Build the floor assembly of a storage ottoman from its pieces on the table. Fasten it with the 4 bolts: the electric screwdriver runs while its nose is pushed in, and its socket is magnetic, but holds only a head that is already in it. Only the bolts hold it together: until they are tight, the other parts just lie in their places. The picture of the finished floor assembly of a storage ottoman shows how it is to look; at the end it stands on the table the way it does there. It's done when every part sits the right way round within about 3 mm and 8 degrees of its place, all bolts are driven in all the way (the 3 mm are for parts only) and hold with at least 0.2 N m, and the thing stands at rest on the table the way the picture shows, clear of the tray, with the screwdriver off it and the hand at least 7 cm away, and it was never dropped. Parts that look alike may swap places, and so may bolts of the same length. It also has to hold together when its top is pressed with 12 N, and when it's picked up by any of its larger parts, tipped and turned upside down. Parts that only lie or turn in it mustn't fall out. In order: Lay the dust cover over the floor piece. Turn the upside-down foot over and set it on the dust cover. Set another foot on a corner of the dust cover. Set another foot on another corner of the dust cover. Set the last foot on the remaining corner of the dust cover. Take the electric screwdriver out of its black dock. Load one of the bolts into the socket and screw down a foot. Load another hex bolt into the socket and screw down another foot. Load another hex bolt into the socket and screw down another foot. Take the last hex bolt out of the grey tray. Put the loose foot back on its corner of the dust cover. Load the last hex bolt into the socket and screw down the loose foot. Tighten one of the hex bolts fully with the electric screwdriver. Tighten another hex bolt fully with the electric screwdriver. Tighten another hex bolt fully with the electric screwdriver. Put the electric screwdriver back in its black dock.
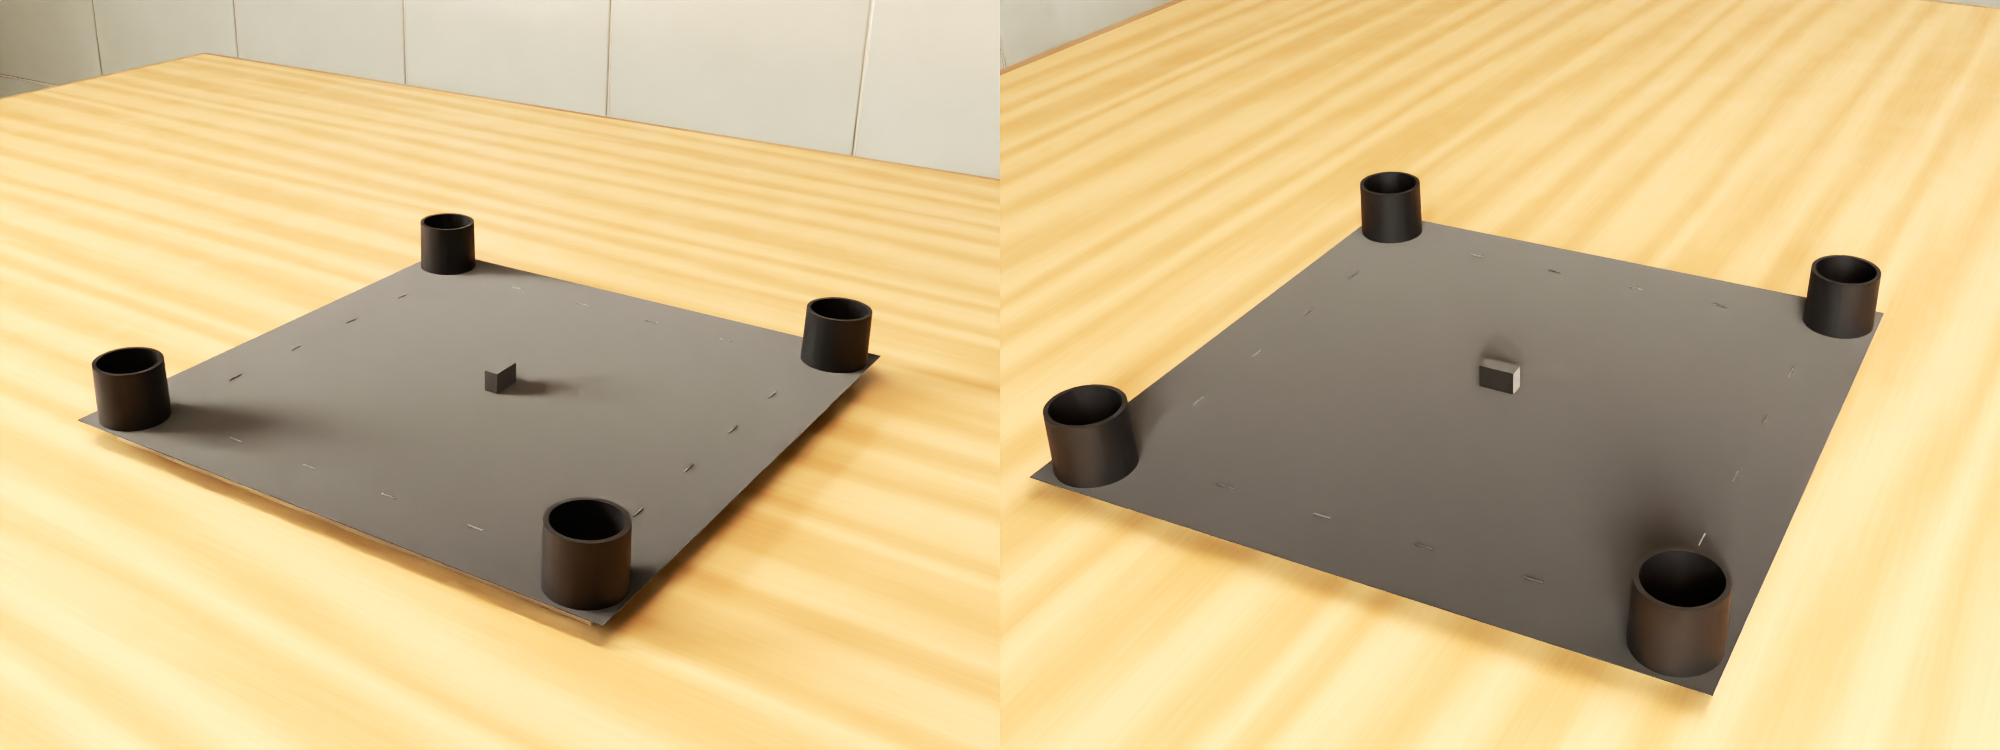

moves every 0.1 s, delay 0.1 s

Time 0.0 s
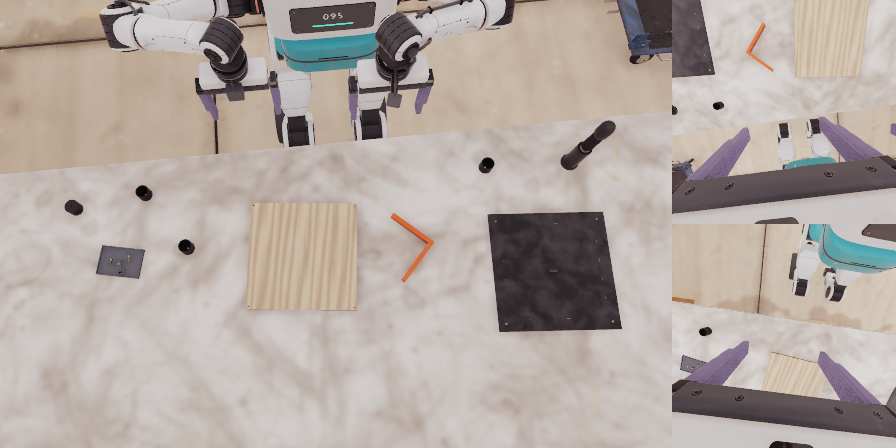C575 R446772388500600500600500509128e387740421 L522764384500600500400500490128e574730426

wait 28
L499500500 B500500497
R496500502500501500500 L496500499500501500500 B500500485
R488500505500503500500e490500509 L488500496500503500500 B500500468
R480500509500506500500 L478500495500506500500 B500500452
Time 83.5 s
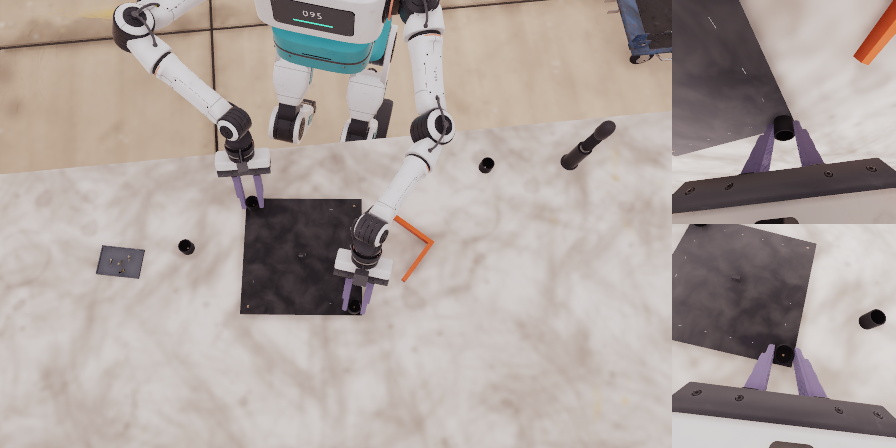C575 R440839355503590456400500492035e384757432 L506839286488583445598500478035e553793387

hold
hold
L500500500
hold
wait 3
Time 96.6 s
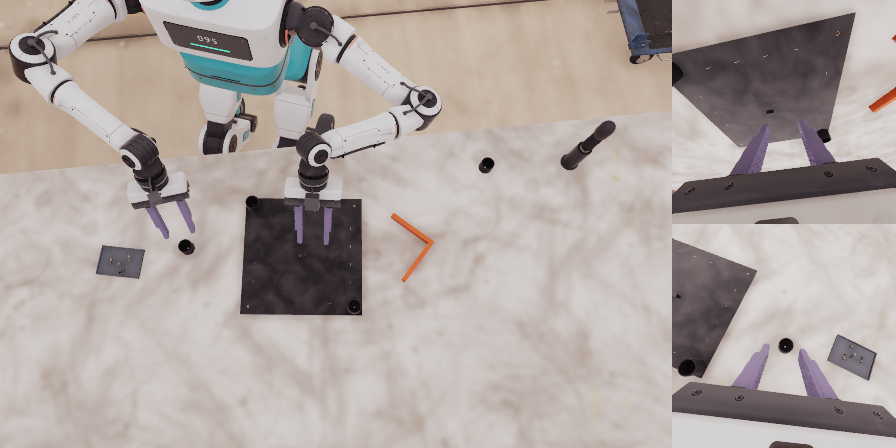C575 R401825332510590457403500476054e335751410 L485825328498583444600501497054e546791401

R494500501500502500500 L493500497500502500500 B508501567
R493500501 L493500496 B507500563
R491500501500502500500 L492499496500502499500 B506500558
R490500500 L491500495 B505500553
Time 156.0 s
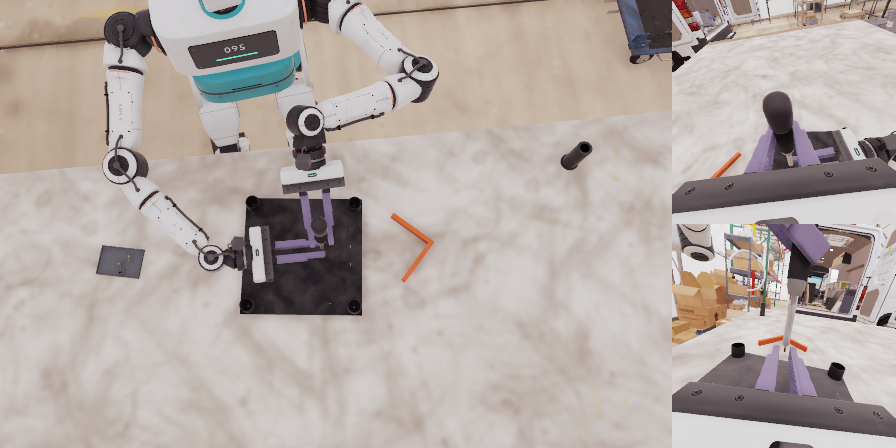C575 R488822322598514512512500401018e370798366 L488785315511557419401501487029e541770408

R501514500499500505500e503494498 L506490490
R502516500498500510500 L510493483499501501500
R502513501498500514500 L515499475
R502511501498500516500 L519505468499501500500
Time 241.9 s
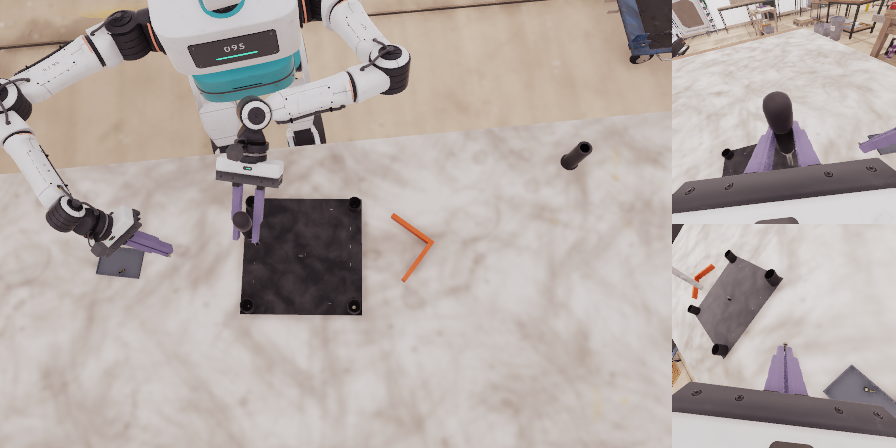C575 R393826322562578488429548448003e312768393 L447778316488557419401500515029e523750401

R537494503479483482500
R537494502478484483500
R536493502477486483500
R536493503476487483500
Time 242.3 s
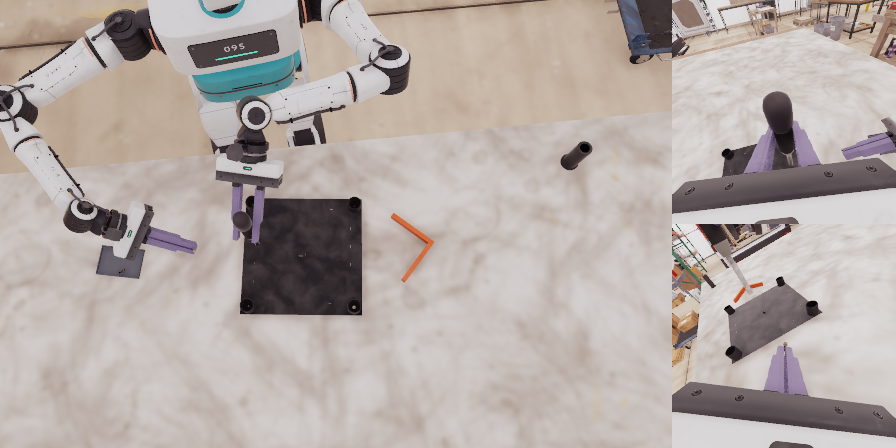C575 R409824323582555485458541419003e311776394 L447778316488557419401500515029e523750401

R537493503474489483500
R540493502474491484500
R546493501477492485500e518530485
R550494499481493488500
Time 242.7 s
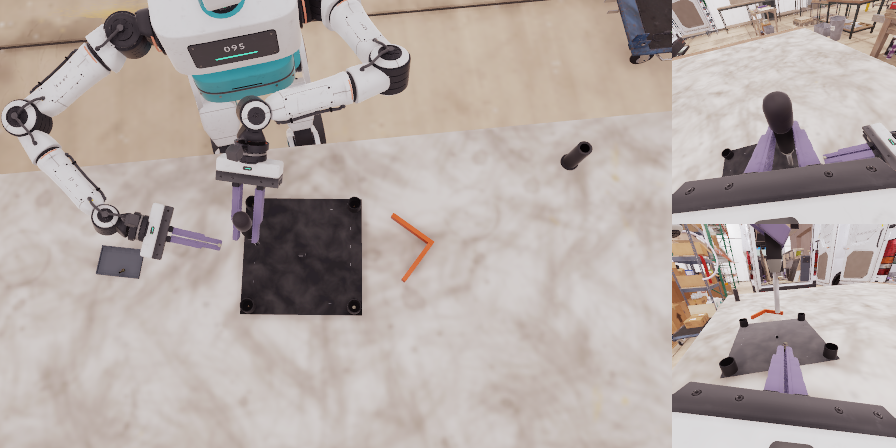C575 R426821324595527484479515403003e314787391 L447778316488557419401500515029e523750401

R547496497487495492500
R539498497493498496500
R527499498497500498500
R516500499
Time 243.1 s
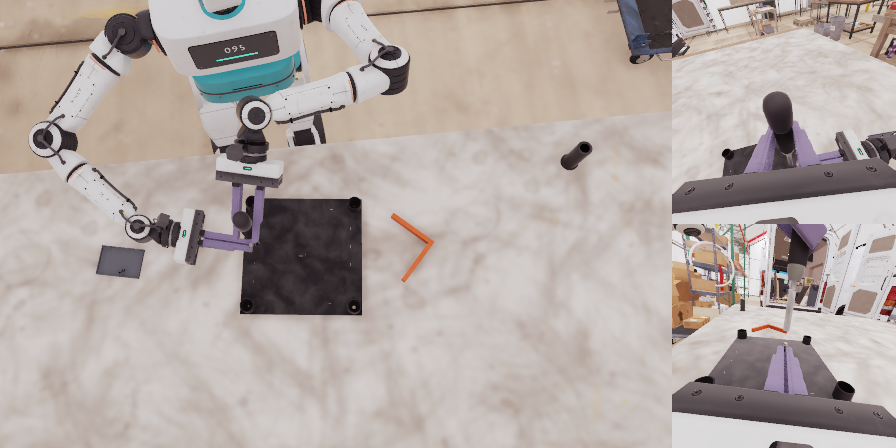C575 R446820322598514487487501401003e325797383 L447778316488557419401500515029e523750401

R507500500
R502500500
hold
hold
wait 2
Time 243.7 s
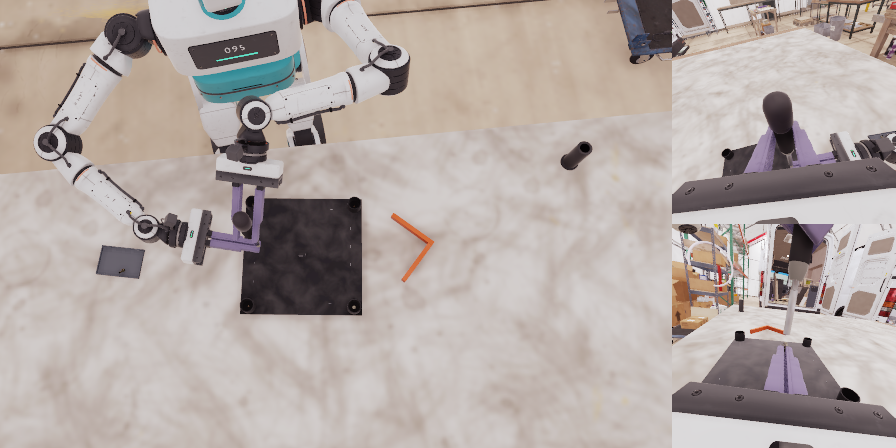C575 R448820322598514486486500401003e328798381 L447778316488557419401500515029e523750401

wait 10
L500500500
L500503500
L499507500
L499508500
L500506501
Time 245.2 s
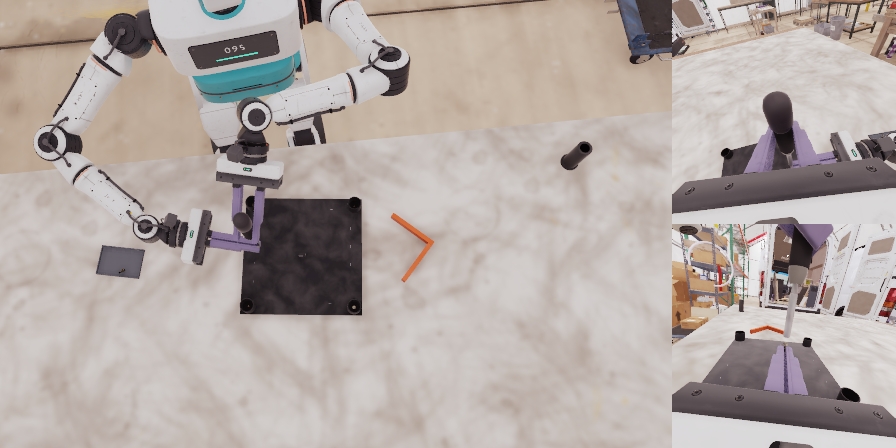C575 R448820322598514486486500401003e328798381 L447780316488557419401500515029e523751401

L500503501
hold
hold
hold
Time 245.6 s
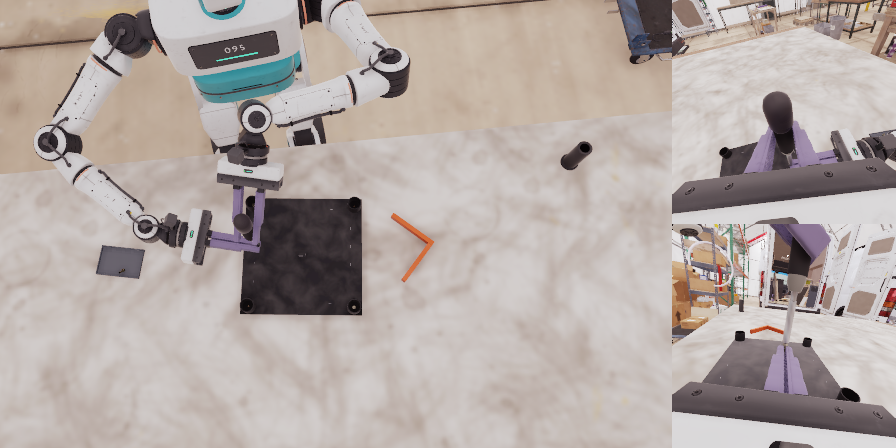C575 R448820322598514486486500401003e328798381 L447781316488557419401500515029e524752401

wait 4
L500500500
L500501500
L501502500
L500502500
L500502500
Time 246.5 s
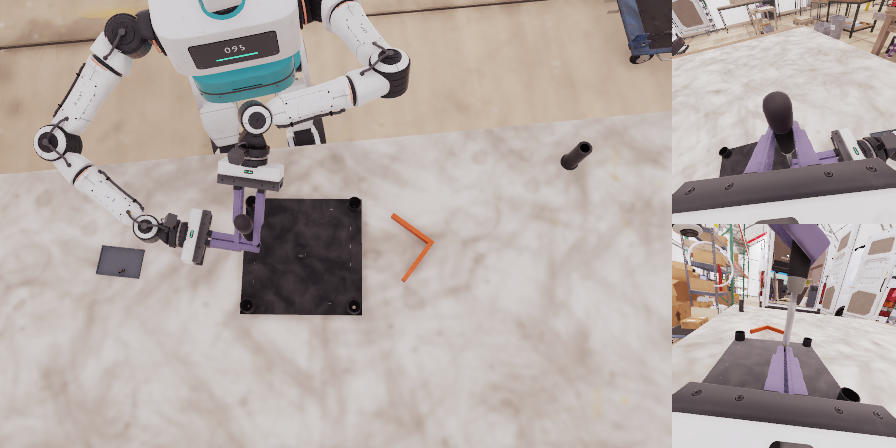C575 R448820322598514486486500401003e328798381 L447782316488557419401500515029e524752401

L500503500
L500505501
L500505501
L500504500
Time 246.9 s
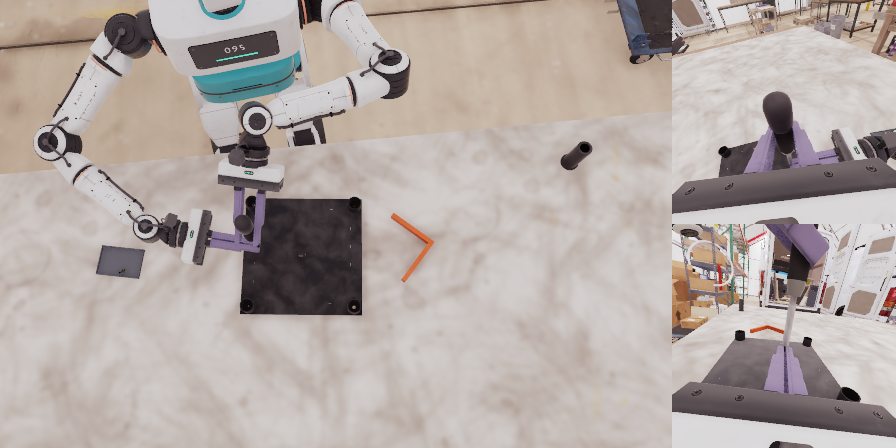C575 R448820322598514486486500401003e328798381 L447783316488557419401500515029e524753401

L500504500
hold
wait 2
L500501500
L500500500
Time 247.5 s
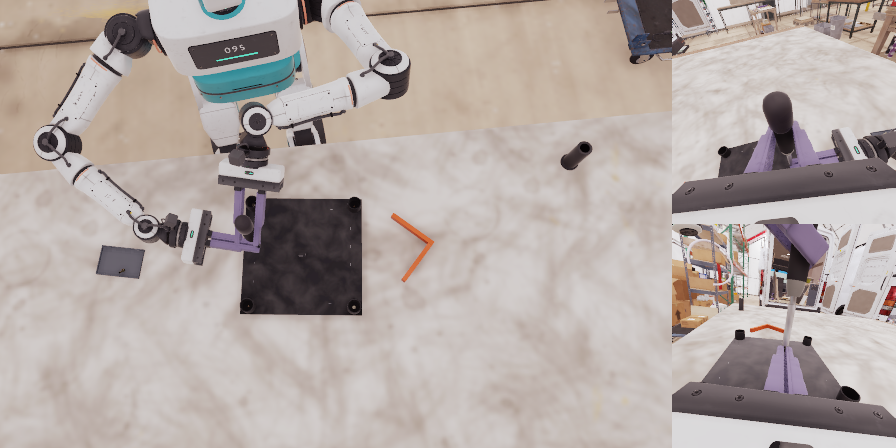C575 R448820322598515486486500401003e328798381 L447784316488557419401500515029e524753401

L500499500
L500499500
hold
hold
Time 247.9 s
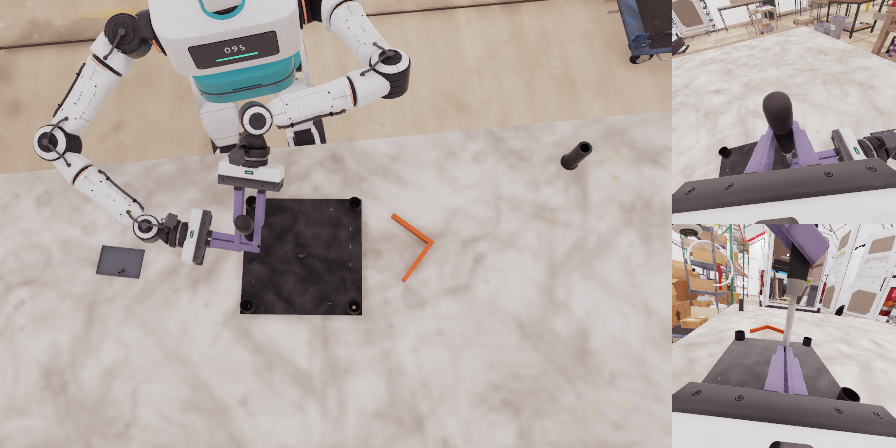C575 R448820322598514486486500401003e328798381 L447783316488557419401500515029e524753401

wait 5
R500499500500500499515
hold
hold
hold
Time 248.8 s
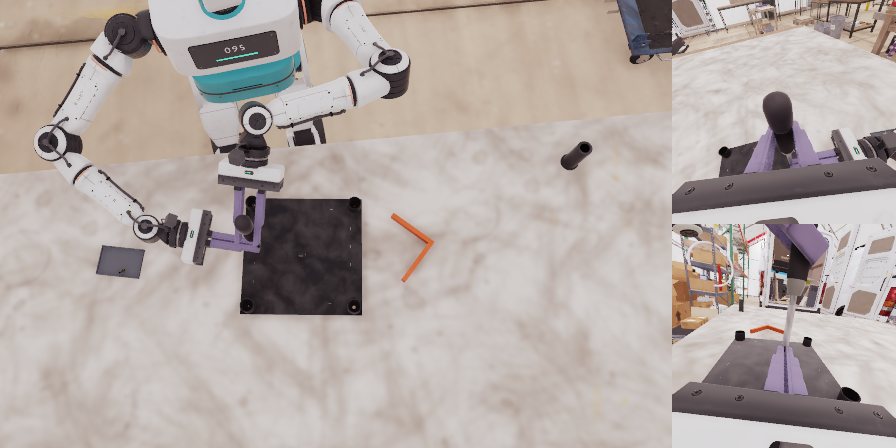C575 R448820322598514486486500401003e328798381 L447783316488557419401500515029e524753401

hold
L499497501
hold
hold
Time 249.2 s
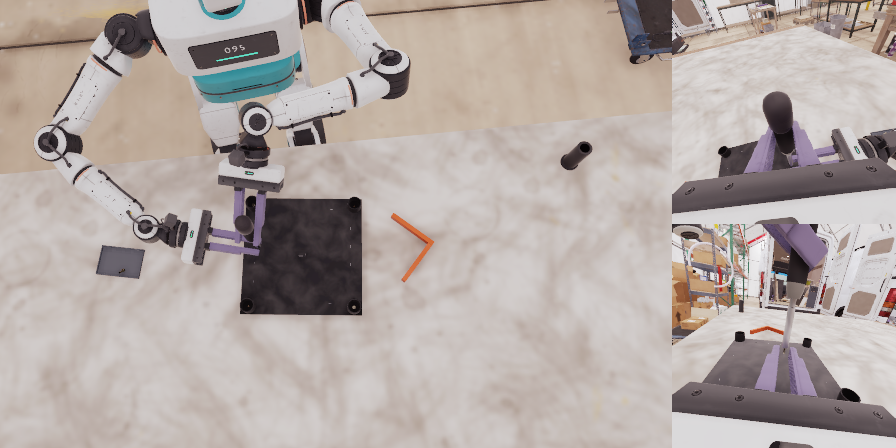C575 R448819322598513486486500401018e328798381 L447784316488558419401500515029e524753401

hold
hold
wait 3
R500502500 L500497499
R500507500 L500492498
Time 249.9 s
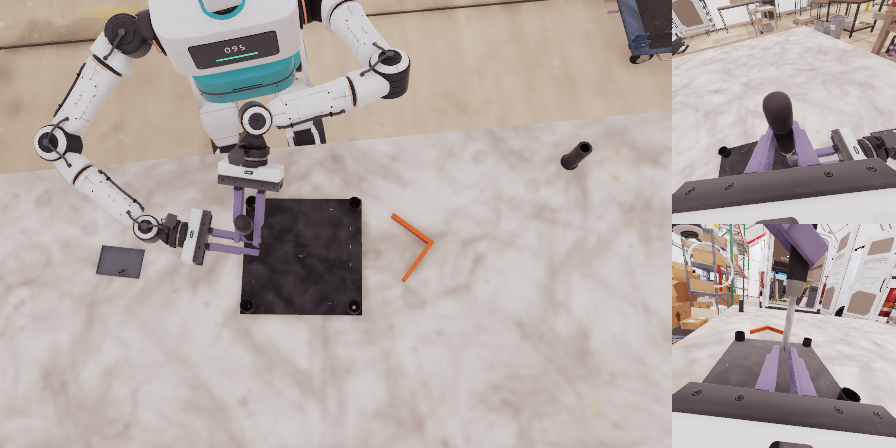C575 R448820322598513486486500401018e328799381 L447783316488557419401500515029e524753401

R500513500500499503500 L498490493
R500520500500499507500 L495493484500502500500
R500523500501500511500 L492499474500503500500
R500524500502500514500 L490506464499504500500
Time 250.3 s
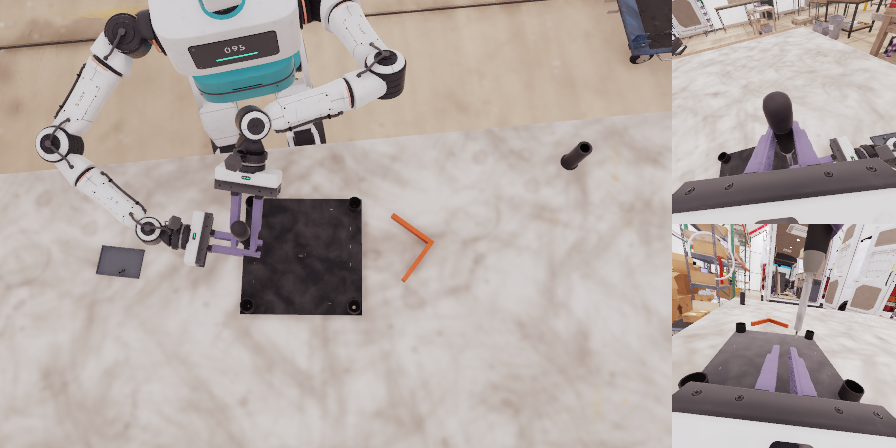C575 R449827322597520487487500401018e329799381 L445780311486558420401500517029e521752400

R500523500502500514500 L488512458499505500500
R499524499501500510500 L487515454499506500500
R499521500501500506500 L487517457499505500500
R500515500 L490521464499504500500
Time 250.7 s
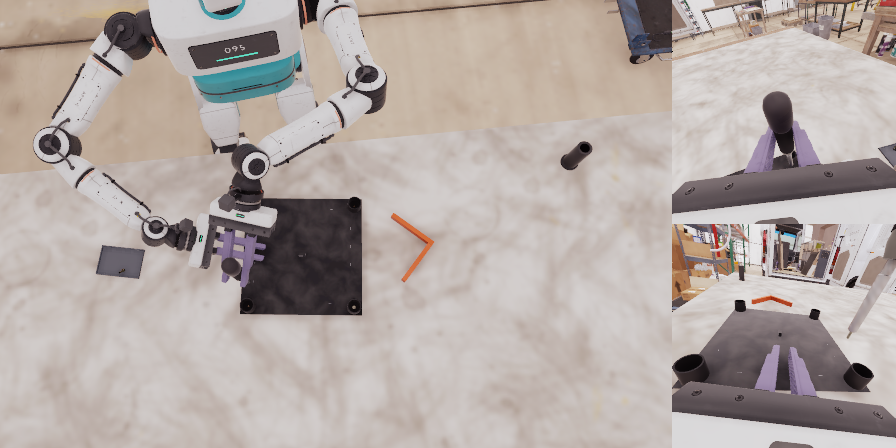C575 R448838322592537488487500401018e331792377 L439787290480558421403501525029e508759393

R500509500 L493521475499503500500
R500507501 L496517487
R500506501 L498511497
R499507501 L500505500
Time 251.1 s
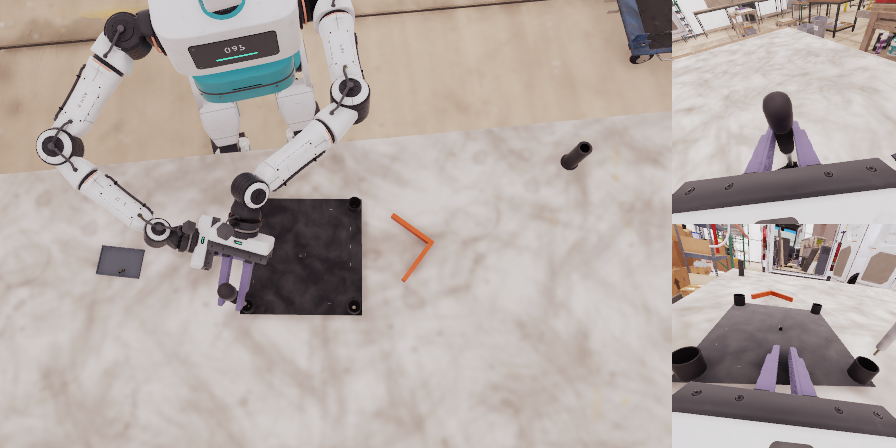C575 R449840322592537488487500401018e332794377 L437794283478557421404501527029e503764391

Re501497499
L500500500
hold
hold
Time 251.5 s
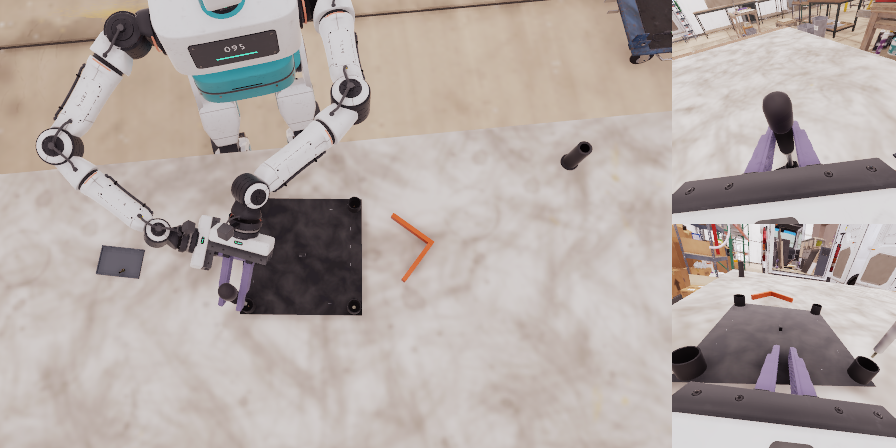C575 R448840322592536488487500401018e332793377 L437795283478557421404501527029e504764391

hold
hold
hold
hold
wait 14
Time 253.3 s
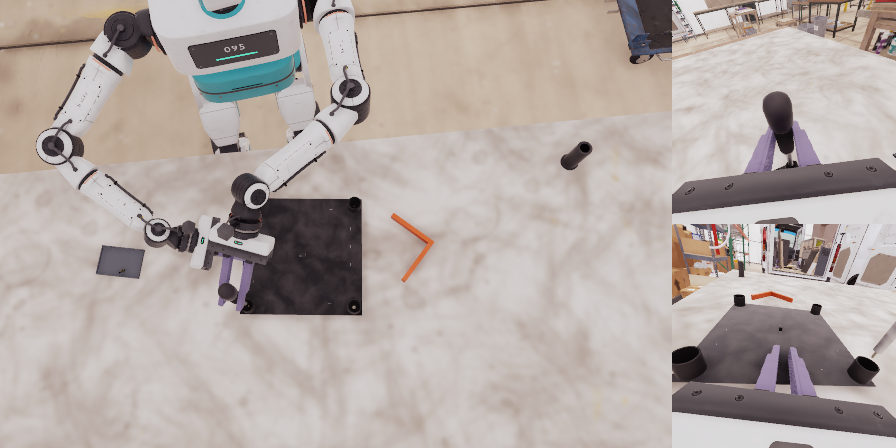C575 R448840322592536488487500401018e332793377 L437795283478557421404501527029e504764391

hold
hold
hold
hold
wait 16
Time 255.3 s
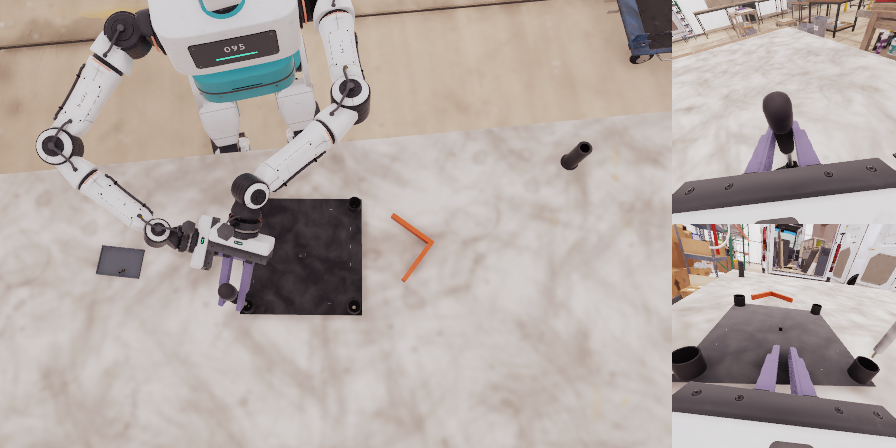C575 R448840322592536488487500401018e332793377 L437795283478557421404501527029e504764391

hold
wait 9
L500501500
L500505499
L500510499
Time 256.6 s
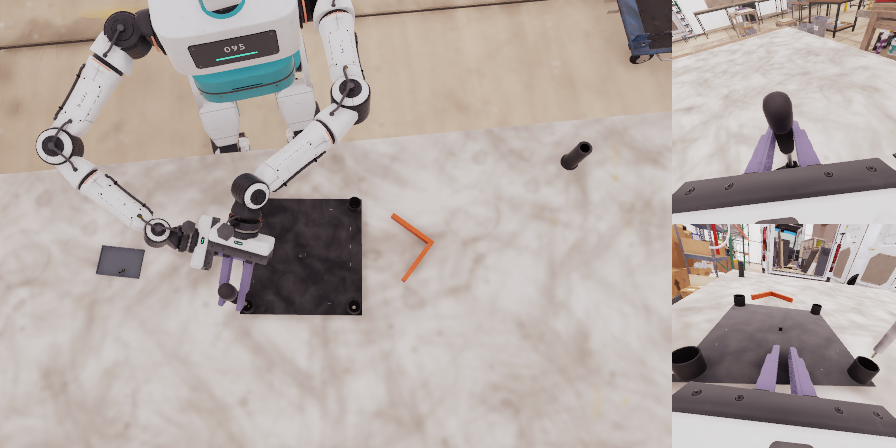C575 R448840322592536488487500401018e332793377 L437795283478557421404501527029e504764391

L500515500
L500518500
L501517500
L500512500
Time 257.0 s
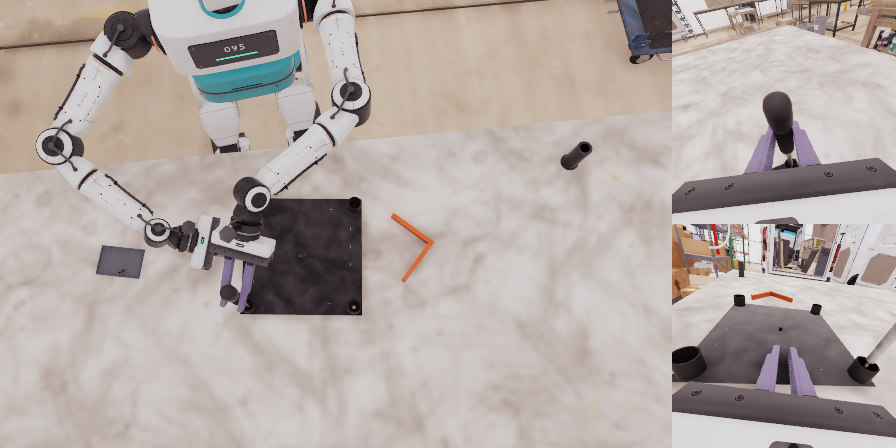C575 R448840322592536488487500401018e332793377 L437802283478557421404501527029e504767391

L499506500
hold
hold
hold
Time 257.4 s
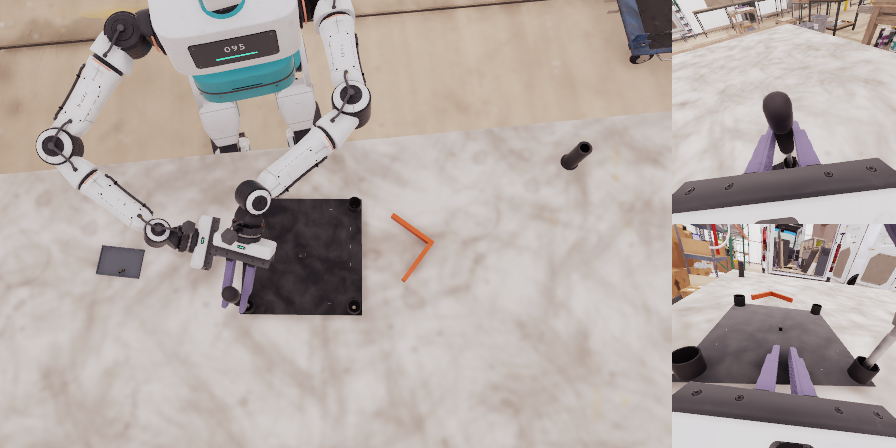C575 R448840322592536488487500401018e332793377 L437805283478557421404501527029e504769391

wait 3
L501500500
L501501500
L501502500
L500502500
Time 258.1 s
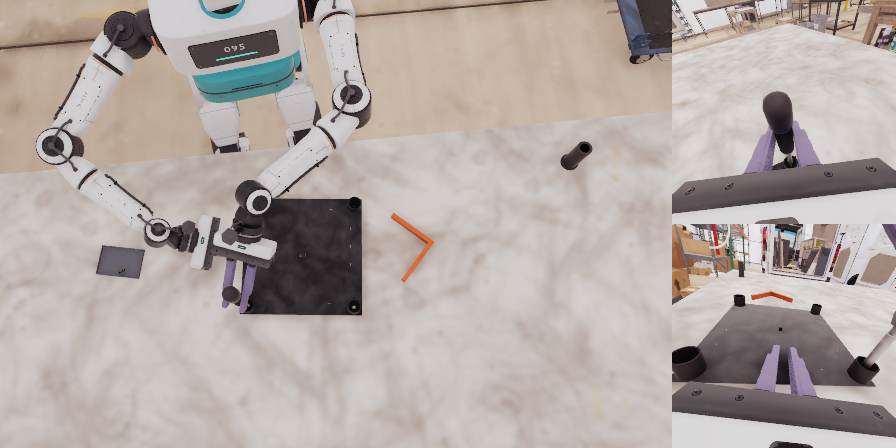C575 R448840322592536488487500401018e332793377 L437805283478557421404501527029e505769391

L500502499
L500503499
L500504500
L499504500
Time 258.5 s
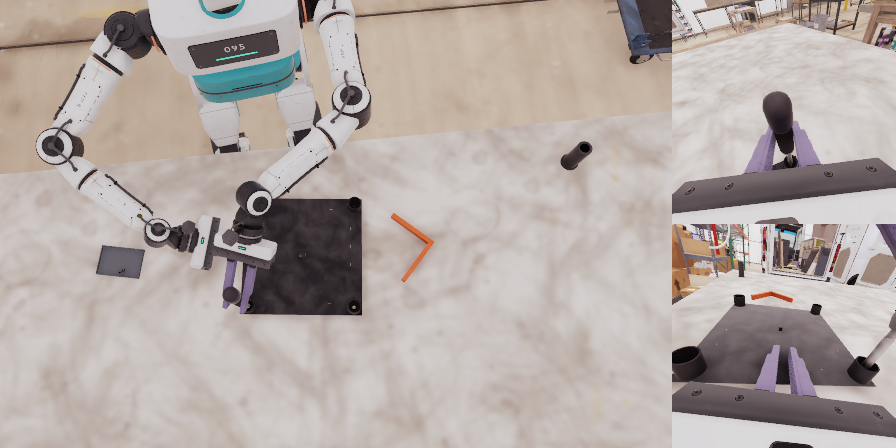C575 R448840322592536488487500401018e332793377 L437806283478557421404501527029e504769391

L500505500
L500506500
L500506500
hold
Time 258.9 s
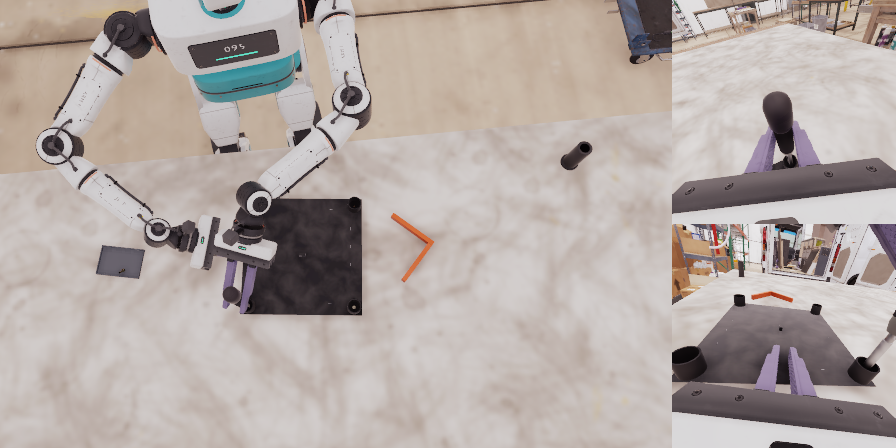C575 R448840322592537488487500401018e332793377 L437808283478557421404501527029e505770390

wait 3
L500506499
hold
hold
L501507499
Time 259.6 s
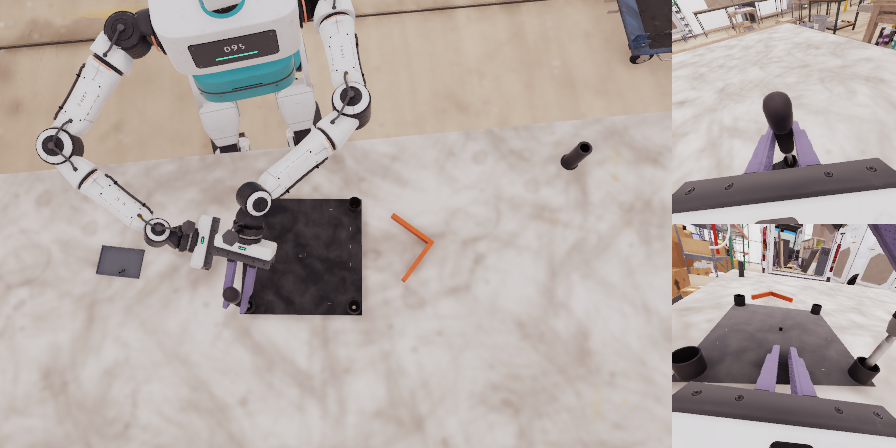C575 R448840322592537488487500401018e332793377 L437808283478557421404501527029e504770390

hold
hold
L500507499
hold
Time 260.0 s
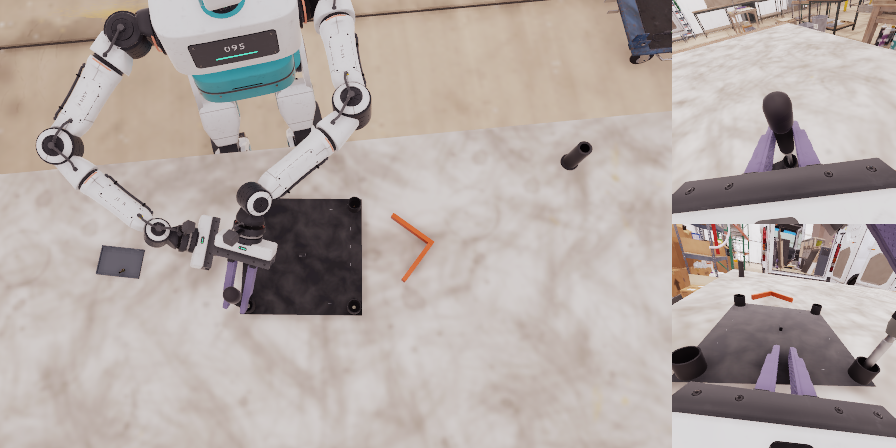C575 R448840322592537488487500401018e332793377 L437808283478557421404501528029e505771390

hold
hold
hold
hold
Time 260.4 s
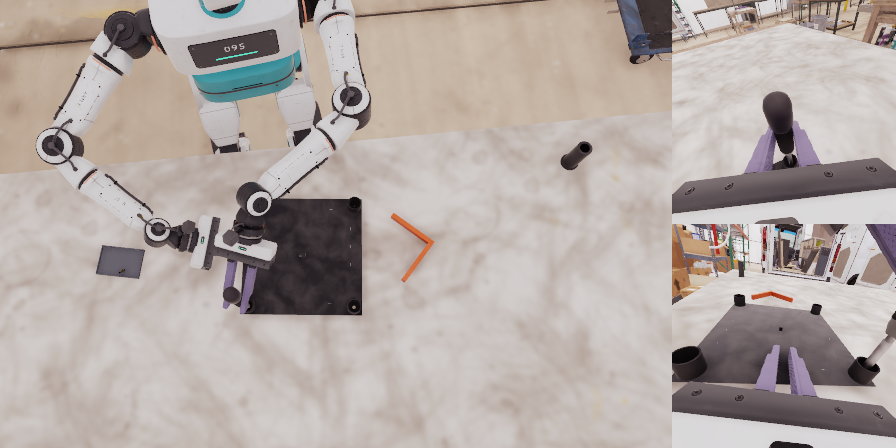C575 R448840322592537488487500401018e332793377 L437808283478557421404501527029e504771390

L500507499
hold
hold
hold
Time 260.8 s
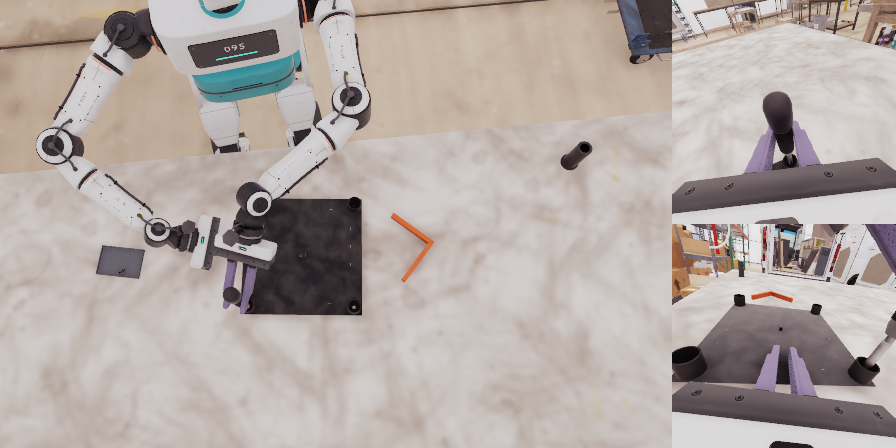C575 R448840322592537488487500401018e332793377 L437808283478557421404501527029e504771390

L501507500
hold
L500507499
L500507499
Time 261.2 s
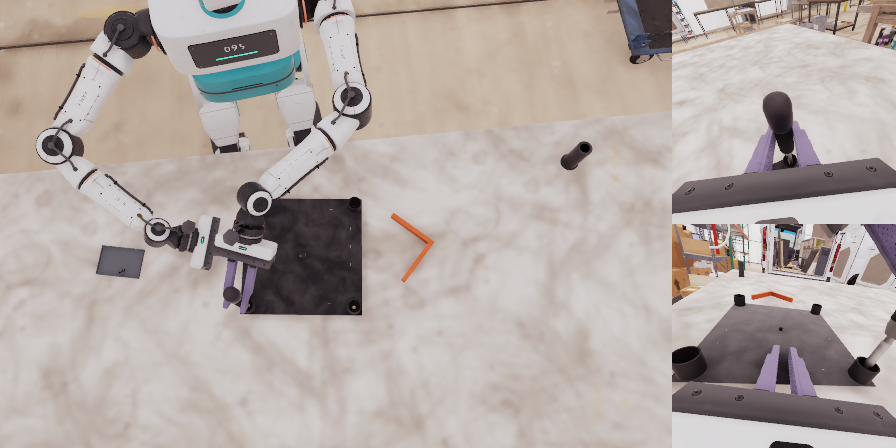C575 R448840322592537488487500401018e332793377 L437808283478556420404501528029e505771390

hold
hold
L501507499
hold
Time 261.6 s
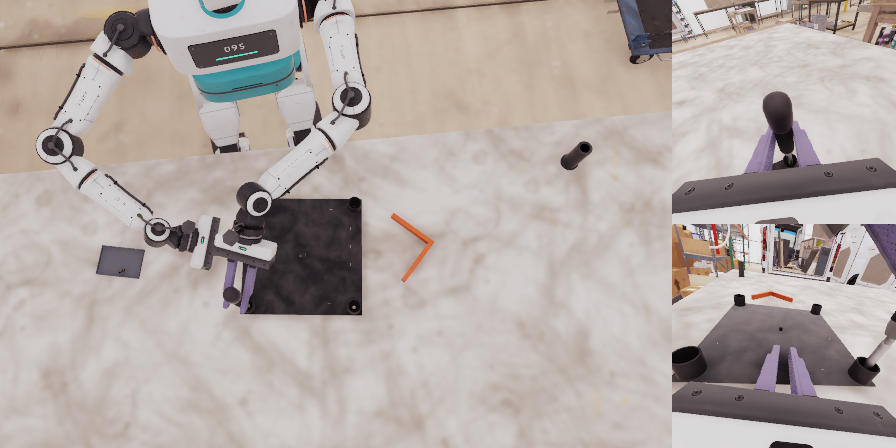C575 R448840322592537488487500401018e332793377 L437809283478557421404501528029e505771390

hold
L500507499
hold
hold
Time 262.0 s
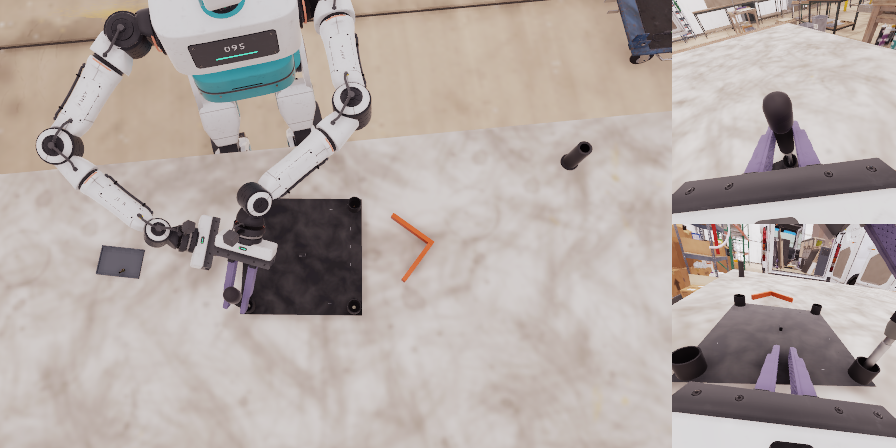C575 R448840322592537488487500401018e332793377 L437809283478557421404501528029e505771390

hold
L501507499
hold
hold
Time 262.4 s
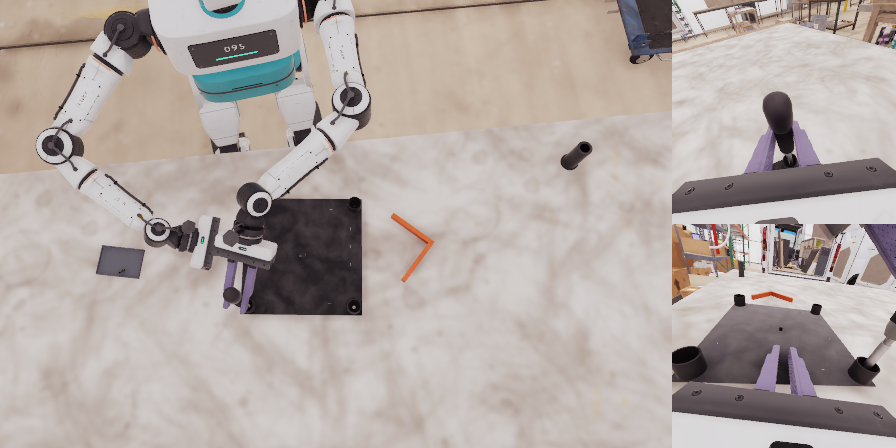C575 R448840322592537488487500401018e332793377 L437809283478557421404501528029e504771390

L500507499
hold
hold
hold
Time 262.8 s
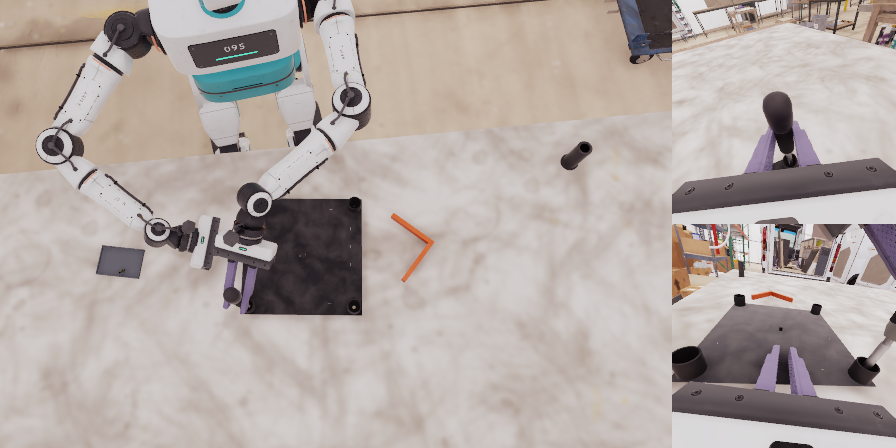C575 R448840322592537488487500401018e332793377 L437809283478557421404501527029e504771390

L500507500
hold
L501507499
hold
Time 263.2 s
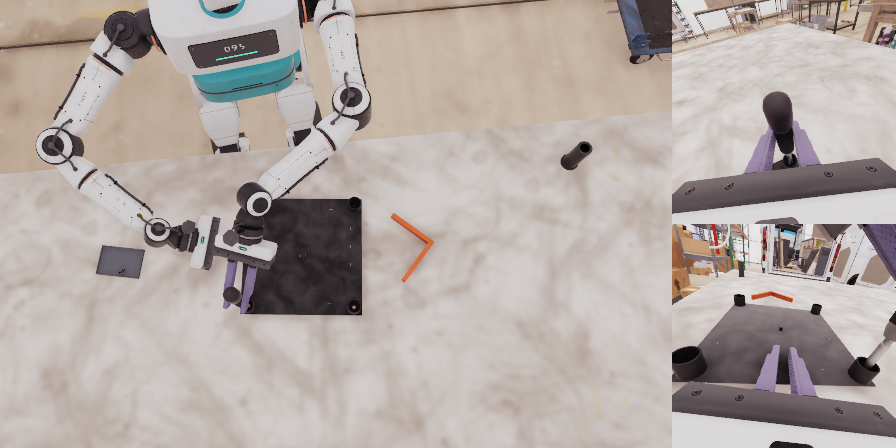C575 R448840322592537488487500401018e332793377 L437809283478556420404501527029e505771390

L501507499
hold
L500507499
hold
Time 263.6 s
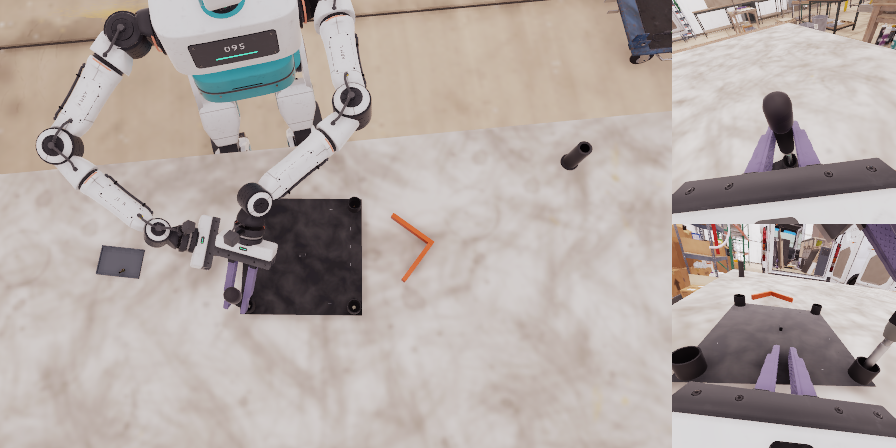C575 R448840322592537488487500401018e332793377 L437809283478557420404500527029e504771390

L499507500
hold
hold
hold
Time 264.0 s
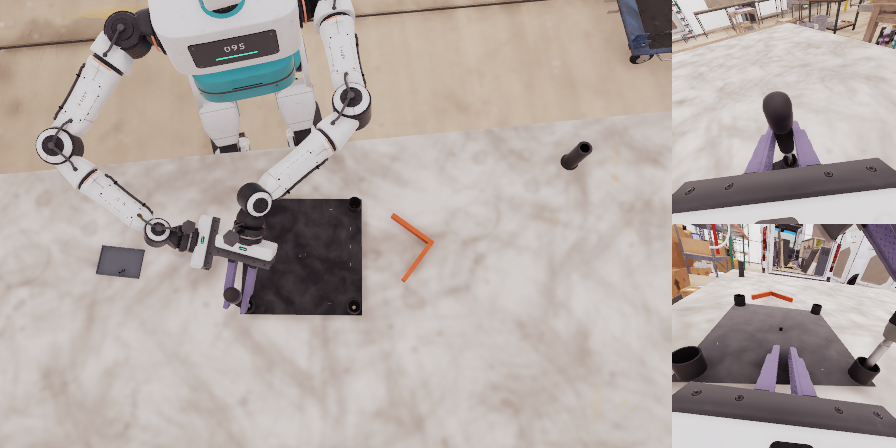C575 R448840322592537488487500401018e332793377 L437810283478556420404501527029e505771390

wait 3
Le499489501
hold
L500507499501500500500
hold
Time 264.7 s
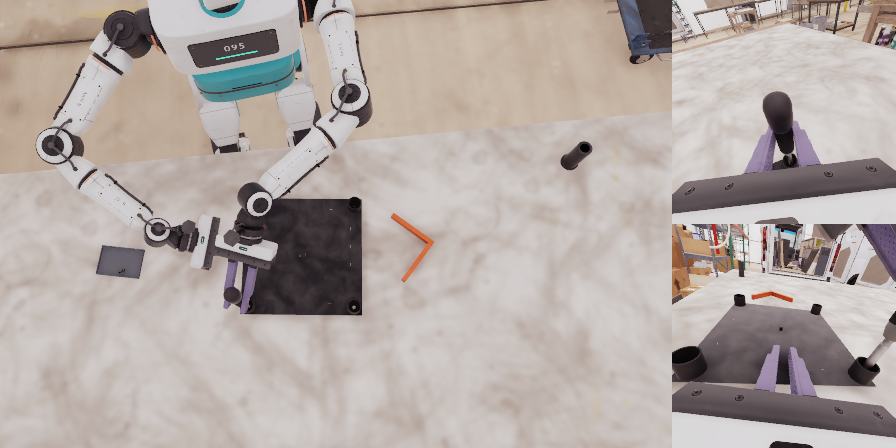C575 R448840322592537488487500401018e332793377 L437810283478556420404501528029e504768391

hold
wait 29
L500504499
L500500499
L500496499
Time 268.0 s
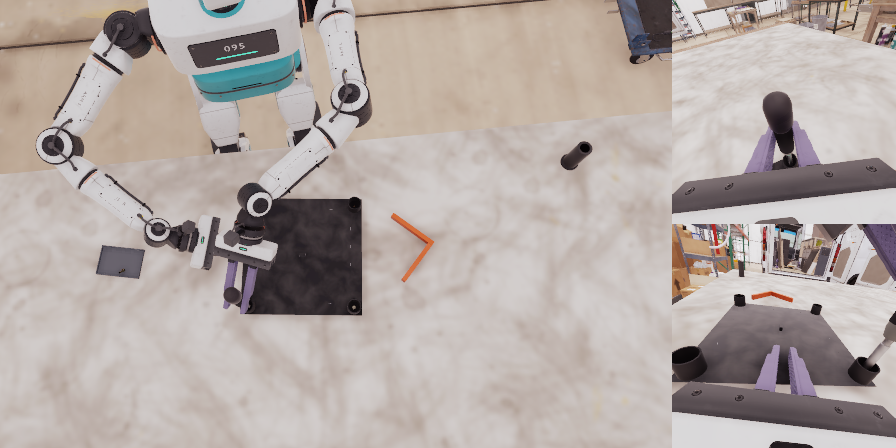C575 R448840322592537488487500401018e332793377 L437809283478557421404501528029e504768391

L500492499
L500482500
L500473501
R499503501 L504470503
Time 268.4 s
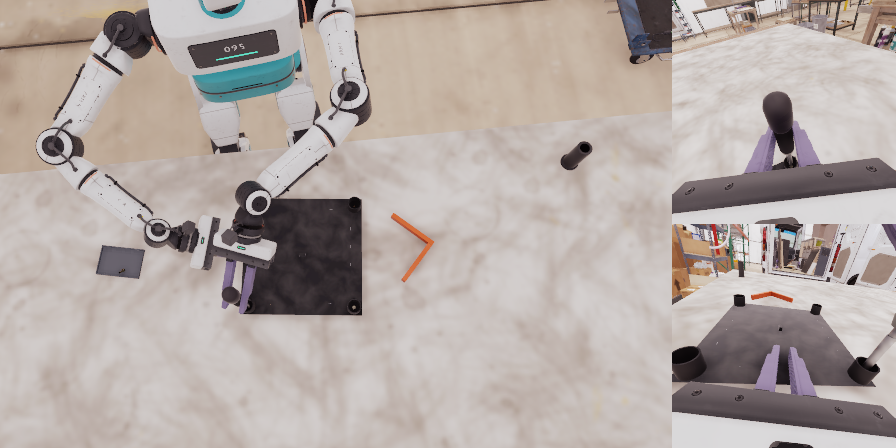C575 R448840322592536488487500401018e332793377 L437804283478557421404501528029e504766391

R499498501500500502503 L509464507500501500500
R495487500500500503503 L517465517
R489474499500500504496 L527473527500502500500
R477472497501500509500 L533483532500503501500
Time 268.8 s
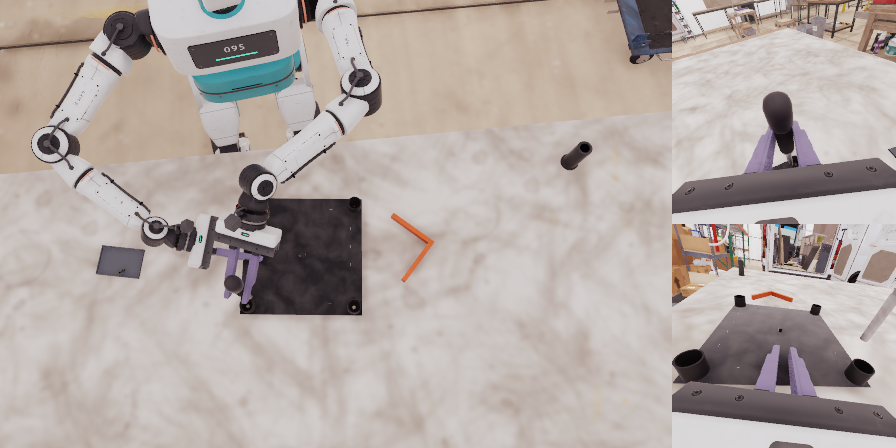C575 R446834321591540488487499401021e330787377 L444789290477557421404501529029e514757395

R465477495502499513490 L535489534
R455485492502499516500 L535493535501502500500
R451495492502500518500 L534493535501503499500
R450500492502500518500 L534493534501503500500
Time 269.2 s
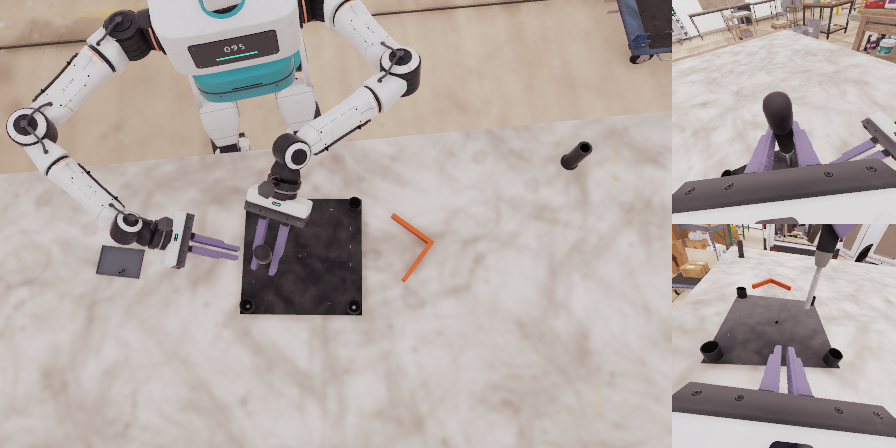C575 R430827319582557489487499401011e326775379 L458785303474557422405500532029e530755403

R450502492502499518497 L534492535500503500500
R450502493503499518500e499480504 L534492535500503500500
R449501493503499518500 L534492535501502500500
R449501493502500519500 L532493532501502500500
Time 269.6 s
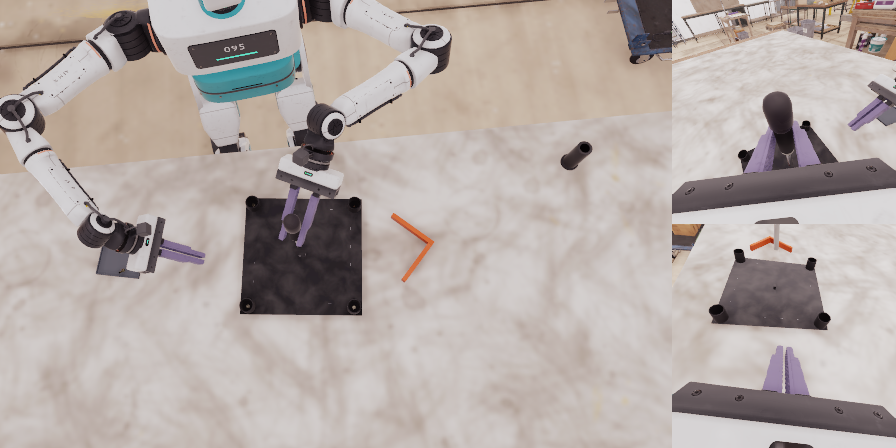C575 R409827316564577492488500401005e323765382 L473782318470557423407500536029e547756417

R449502493502500519495 L527494527501502500500
R449501492502499518500 L521495520
R449500492502499518500e508487497 L514496512500501500500
R449501493503499519500 L507498506e505499510
